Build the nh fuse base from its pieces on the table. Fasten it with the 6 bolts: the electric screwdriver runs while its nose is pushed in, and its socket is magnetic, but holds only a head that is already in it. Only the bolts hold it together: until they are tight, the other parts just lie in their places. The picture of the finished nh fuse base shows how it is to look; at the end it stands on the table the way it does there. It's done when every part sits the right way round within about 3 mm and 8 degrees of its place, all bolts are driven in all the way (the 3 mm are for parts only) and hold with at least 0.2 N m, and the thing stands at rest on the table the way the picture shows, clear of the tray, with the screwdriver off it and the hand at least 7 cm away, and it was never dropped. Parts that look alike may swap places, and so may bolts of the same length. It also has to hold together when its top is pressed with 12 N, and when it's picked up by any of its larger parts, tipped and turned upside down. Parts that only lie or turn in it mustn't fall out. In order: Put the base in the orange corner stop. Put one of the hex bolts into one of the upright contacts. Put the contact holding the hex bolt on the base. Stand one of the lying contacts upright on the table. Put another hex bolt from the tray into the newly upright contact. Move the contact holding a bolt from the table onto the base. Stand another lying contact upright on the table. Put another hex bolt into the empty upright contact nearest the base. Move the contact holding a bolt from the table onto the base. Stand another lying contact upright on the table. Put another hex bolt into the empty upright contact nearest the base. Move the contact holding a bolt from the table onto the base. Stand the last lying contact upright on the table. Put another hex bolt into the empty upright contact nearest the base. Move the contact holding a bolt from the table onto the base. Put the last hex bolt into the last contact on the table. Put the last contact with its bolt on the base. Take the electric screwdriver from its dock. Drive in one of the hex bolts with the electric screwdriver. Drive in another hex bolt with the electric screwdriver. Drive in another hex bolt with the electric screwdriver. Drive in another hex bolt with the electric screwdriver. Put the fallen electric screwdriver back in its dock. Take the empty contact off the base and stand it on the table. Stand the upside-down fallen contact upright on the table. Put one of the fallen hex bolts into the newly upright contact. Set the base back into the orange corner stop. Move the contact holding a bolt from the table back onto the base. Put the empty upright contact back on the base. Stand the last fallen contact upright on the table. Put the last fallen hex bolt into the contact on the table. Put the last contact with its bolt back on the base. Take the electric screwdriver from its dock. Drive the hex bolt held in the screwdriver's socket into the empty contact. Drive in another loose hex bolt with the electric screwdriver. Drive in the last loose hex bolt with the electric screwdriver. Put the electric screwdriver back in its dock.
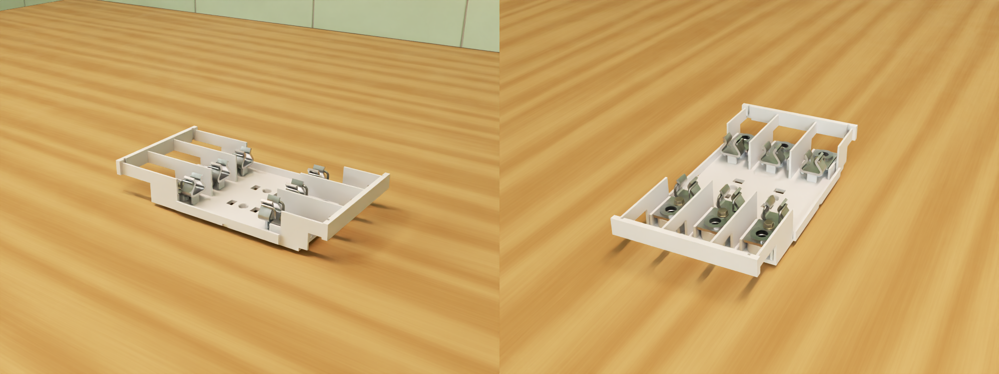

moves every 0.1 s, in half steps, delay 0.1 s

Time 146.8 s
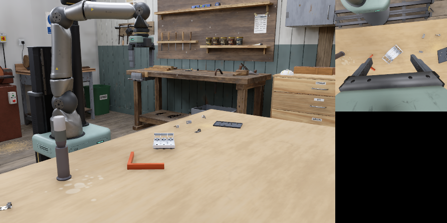C513 R473522583500600499563500578110e383469595

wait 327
R504508496500504500460
R514528489500510500460
R523548481500516500460
R531562475500524500460
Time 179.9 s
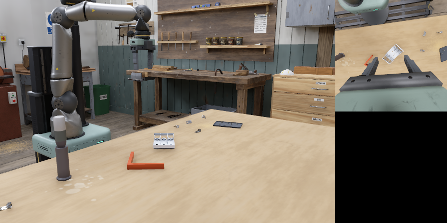C513 R475527581500600499567500574068e384469594

R533572468500528500460
R530580467500528500477
R528580465500528500500
R530576465500528498500
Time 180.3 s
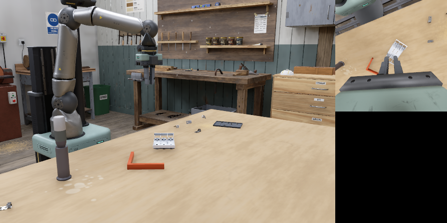C513 R482543574499600499581501559013e393470592

R532574466500528498500
R530574467500528500500
R530578467500528500500
R533578468498528498500
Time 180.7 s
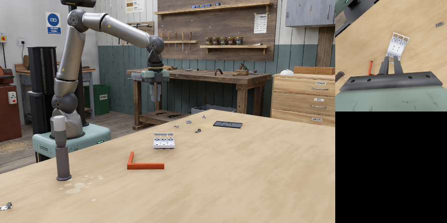C513 R489560567499600500592501539013e404473588

R535576468498530498500
R534574466500530500500
R532572464500528500500
R530570467500526498500
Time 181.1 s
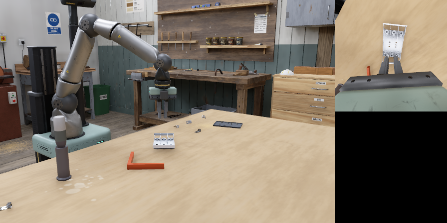C513 R496578559499600499598501518013e417478584

R527566471500522498500
R517562481500514500500
R508552492500508500500
R502536496
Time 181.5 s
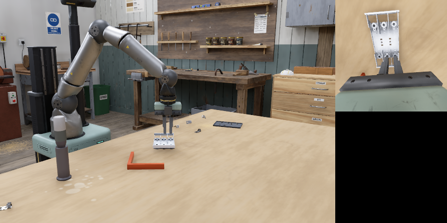C513 R501592554499600500600501503013e429485580

R498522500
R500512502
R500506502
hold
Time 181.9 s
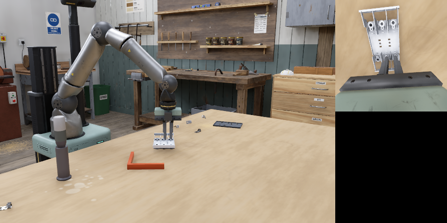C513 R501597554499600500600501502013e431486579

R500500500
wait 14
R500510500
R498526500e512508505
R496536500
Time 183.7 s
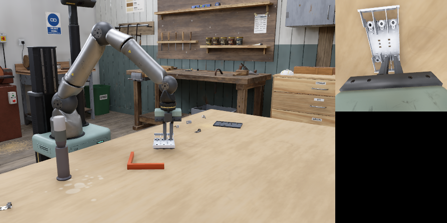C513 R501598554499600500600501503013e432487579

R496524502
hold
hold
hold
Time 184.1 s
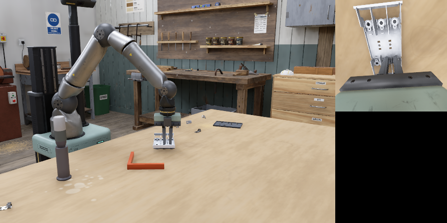C513 R500603554499600500600501503013e434488580

hold
hold
hold
hold
hold
hold
hold
R500500500500500500487
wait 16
R500496500
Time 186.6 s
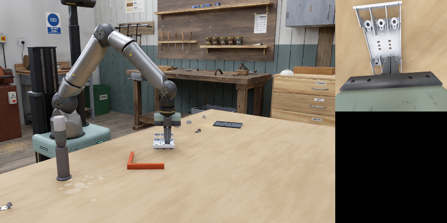C513 R500603554499600500600501502001e434488580

R500478500
R498458496
R491448476
R482454451
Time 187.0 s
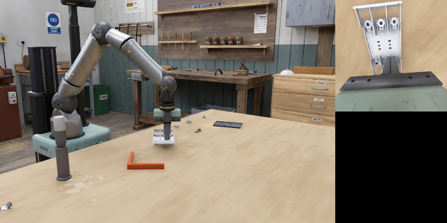C513 R500596553499600499600501503001e432487580

R473472429
R468492417
R468498413
R468496413
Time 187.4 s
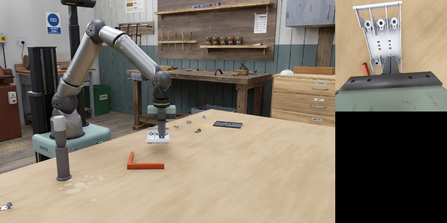C513 R494591537499600500600501503001e427485576

R466498415
R466504419
R473520441
R484536465
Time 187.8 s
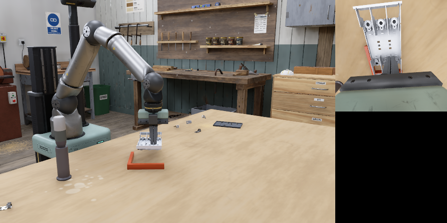C513 R487592519499600500600501503001e426486568

R493540482
R500530492
R502520500
R502514502
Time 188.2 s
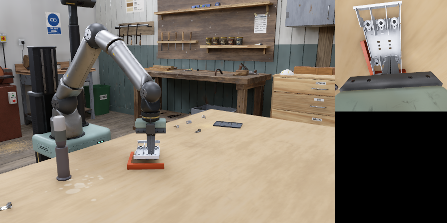C513 R485600515499600500600501503001e428489564

R502510500
R502506500
R500502500
hold
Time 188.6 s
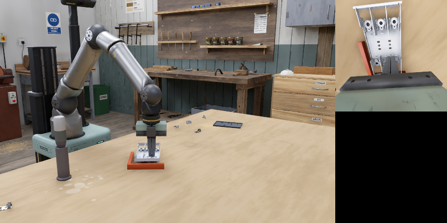C513 R486602515499600500600501503001e430490563

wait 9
R498500498
R492502490
R487504487
R490504490
R494502494
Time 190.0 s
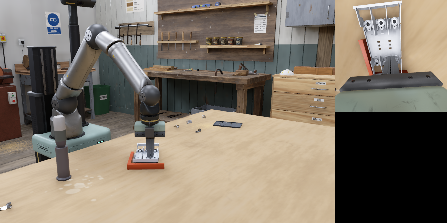C513 R484602513500600500600501503001e429491562

R496502494
R496502496
hold
R496502498
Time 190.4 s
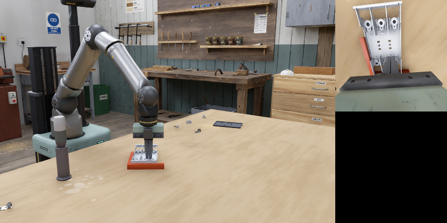C513 R483602513500600500600500503001e429491562

hold
R496502496
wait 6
R496502496500498502514
R496502496500498502512
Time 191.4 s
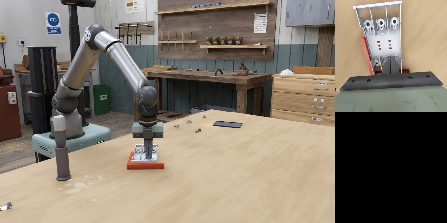C513 R483602513500600500600500503001e429490561

R500502500500500500500
hold
hold
hold
